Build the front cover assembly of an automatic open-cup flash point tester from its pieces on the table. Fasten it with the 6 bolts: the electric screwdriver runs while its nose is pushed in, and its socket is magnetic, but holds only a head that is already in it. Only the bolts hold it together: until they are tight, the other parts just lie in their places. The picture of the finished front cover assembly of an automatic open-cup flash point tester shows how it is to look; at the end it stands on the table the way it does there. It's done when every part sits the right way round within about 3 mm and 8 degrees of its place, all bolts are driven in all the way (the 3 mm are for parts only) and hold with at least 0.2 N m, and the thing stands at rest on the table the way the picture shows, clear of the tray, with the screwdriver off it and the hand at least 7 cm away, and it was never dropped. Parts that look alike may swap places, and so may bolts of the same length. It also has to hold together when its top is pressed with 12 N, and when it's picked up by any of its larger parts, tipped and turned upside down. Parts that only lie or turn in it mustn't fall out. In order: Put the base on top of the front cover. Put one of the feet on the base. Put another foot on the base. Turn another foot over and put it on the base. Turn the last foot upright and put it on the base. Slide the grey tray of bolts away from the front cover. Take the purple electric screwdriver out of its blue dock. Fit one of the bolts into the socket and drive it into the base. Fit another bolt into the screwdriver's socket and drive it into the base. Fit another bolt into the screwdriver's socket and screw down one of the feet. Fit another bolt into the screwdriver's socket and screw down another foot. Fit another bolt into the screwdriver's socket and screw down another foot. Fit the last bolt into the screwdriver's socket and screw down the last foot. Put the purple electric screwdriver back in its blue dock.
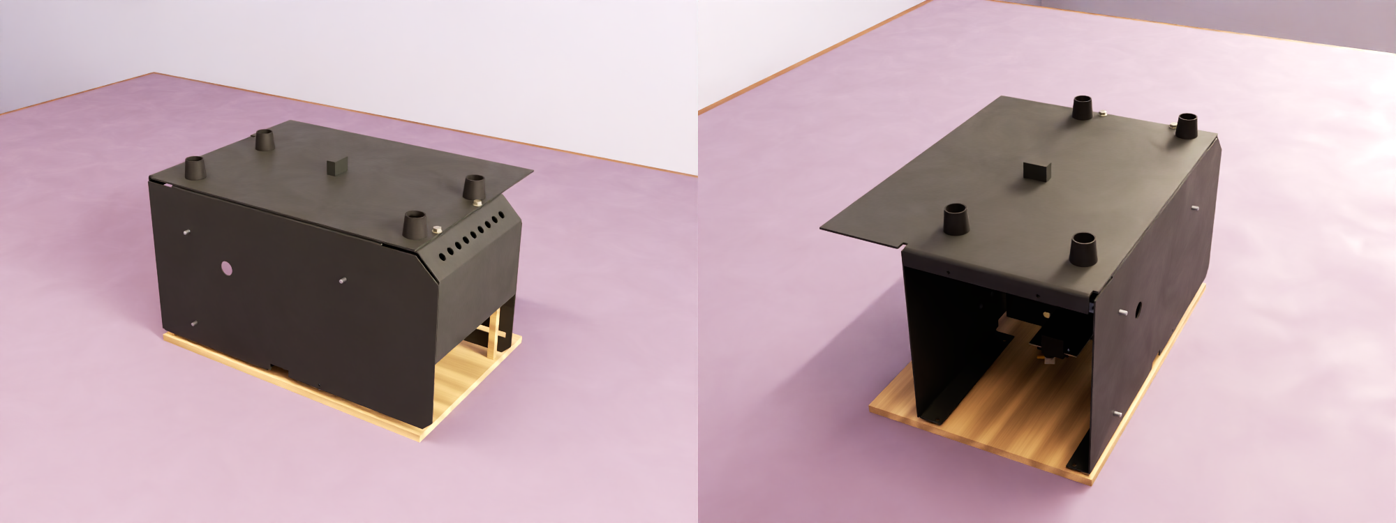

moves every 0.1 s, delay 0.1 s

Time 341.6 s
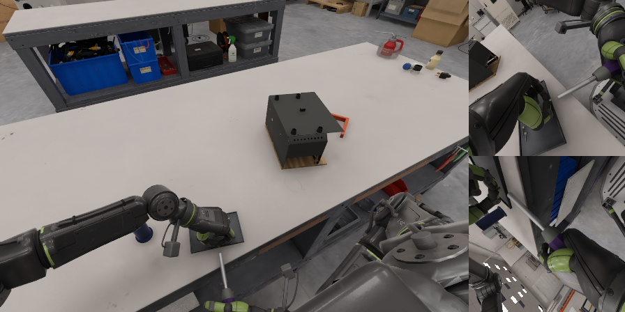C546 R481642269408461492460589521000t535564603i520539567m506537568r491532565l478533565e587602303 L488649310506599488402504479000t518459606i519446607m506455564r490457557l478458552e403585268 E474546

L499504498
L499503498
L499502499
hold
hold
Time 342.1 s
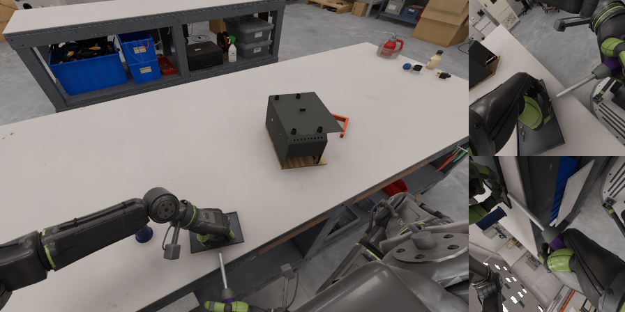C546 R481642269408461492460589521000t535564603i520539567m506537568r491532565l478533565e587602303 L487650310506599489402504479000t518459606i519446607m506455564r490457557l478458552e404586267 E474546

hold
Rl500505481 Lt501498499
hold
Lt501497498i501504497
Rm499508489 L500501498t501496498i501505497m500500499
L500502498r500500499l501500499
